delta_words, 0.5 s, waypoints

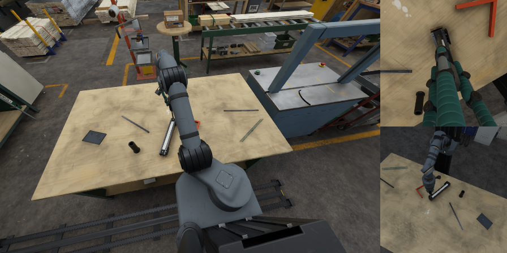R -132 630 618, 1 100 -2, 97 0 24, 31. Base. Camera 858, 0 83 56, 100 0 0

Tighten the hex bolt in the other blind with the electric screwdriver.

R down 3 near 2 tipaway 0 close 31
